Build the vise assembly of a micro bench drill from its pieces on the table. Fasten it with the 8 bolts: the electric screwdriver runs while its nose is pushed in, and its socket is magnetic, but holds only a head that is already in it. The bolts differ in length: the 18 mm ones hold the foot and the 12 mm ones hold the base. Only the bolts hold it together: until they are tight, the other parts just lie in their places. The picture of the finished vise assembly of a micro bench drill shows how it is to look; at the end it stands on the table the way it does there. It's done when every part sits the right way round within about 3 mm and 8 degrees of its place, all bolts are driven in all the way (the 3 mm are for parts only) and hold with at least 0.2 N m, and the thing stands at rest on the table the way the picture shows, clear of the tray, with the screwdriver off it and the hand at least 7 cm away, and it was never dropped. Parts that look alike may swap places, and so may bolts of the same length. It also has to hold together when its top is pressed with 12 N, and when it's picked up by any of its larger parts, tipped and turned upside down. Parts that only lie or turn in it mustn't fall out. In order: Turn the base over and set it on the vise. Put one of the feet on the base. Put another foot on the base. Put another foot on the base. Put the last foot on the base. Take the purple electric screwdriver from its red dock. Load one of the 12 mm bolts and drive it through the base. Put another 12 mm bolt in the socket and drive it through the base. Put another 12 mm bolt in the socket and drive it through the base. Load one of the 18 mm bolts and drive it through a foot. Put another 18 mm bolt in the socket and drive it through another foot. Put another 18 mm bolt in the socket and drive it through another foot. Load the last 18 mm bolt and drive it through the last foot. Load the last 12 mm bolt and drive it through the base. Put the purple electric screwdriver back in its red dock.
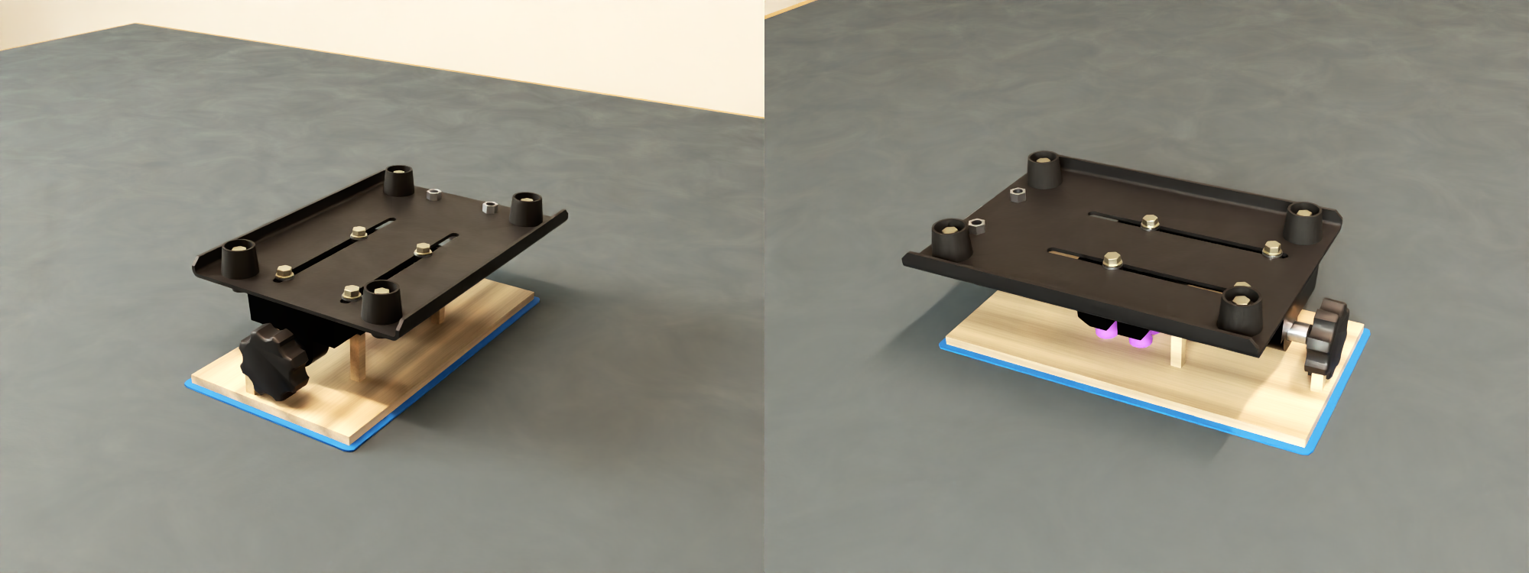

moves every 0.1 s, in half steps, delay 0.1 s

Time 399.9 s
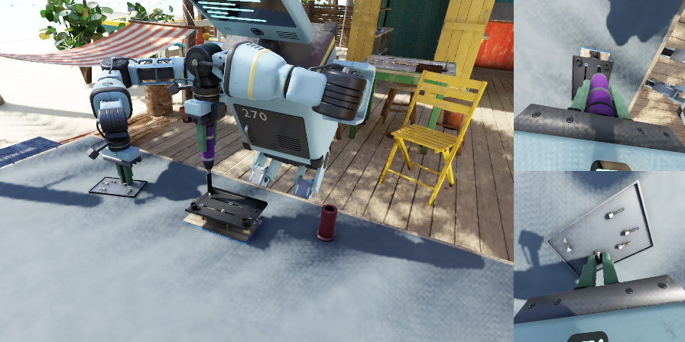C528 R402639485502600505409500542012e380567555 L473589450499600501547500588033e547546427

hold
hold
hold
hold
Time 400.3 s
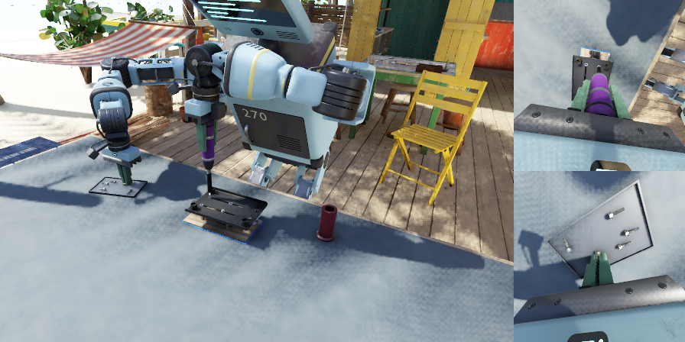C528 R402639485502600505409500542002e380567555 L473589450499600501547500588033e547546427

hold
hold
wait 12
L500500500
L500502500
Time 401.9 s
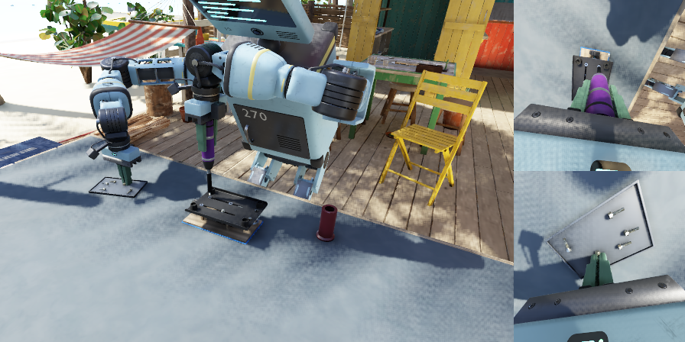C528 R402639485502600505409500542002e380567555 L473589450499600501547500588033e547546427

L500504500
L500506500
L500506500
L500504500
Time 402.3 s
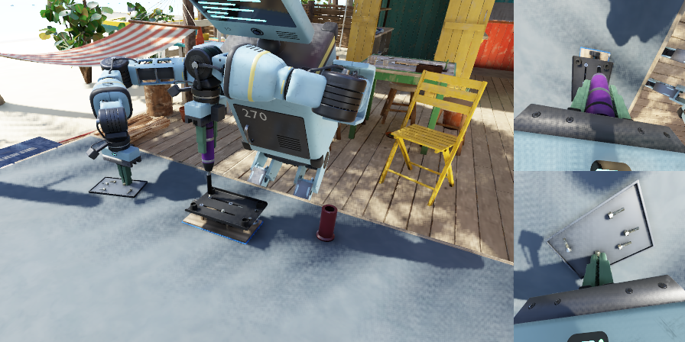C528 R402639485502600505409500542002e380567555 L473591450499600501547500588033e547546427

L500504500
L500504500
L500504500
L500504500
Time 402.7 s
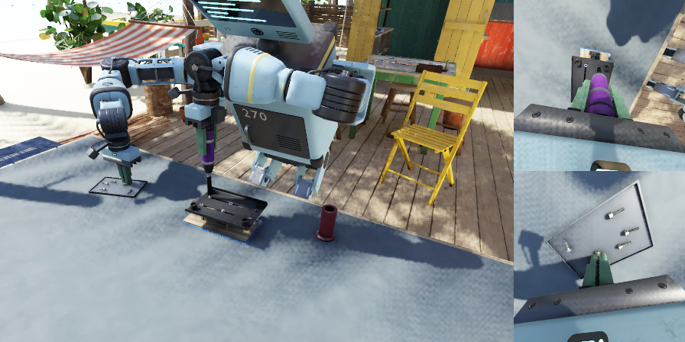C528 R402639485502600505409500542002e380567555 L473592450499600501547500588033e547547427

hold
L500500500
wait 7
L500502500
L500504500
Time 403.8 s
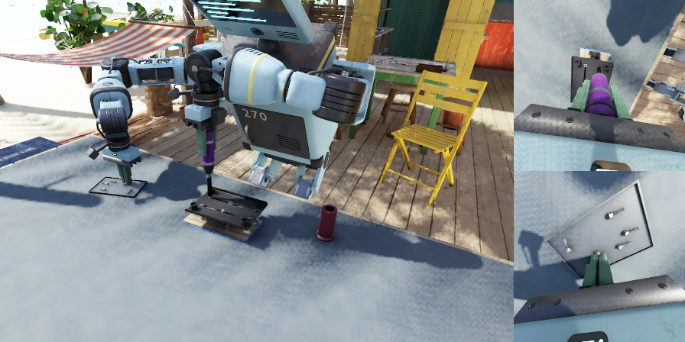C528 R402639485502600505409500542002e380567555 L473593450499600501547500588033e547547427

L500508500
L500508500
L500508500
hold
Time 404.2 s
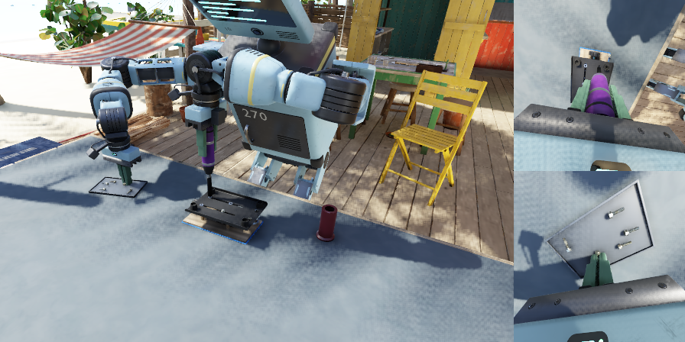C528 R402639485502600505409500542002e380567555 L473593450499600500547500588033e547548427

L500508500
L500508500
L500510500
hold
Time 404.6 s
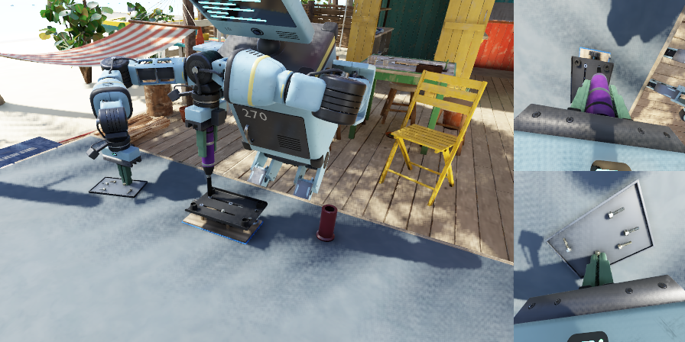C528 R402639485502600505409500542002e380567555 L473593450499600500547500588033e547548427

hold
hold
L500510500
hold
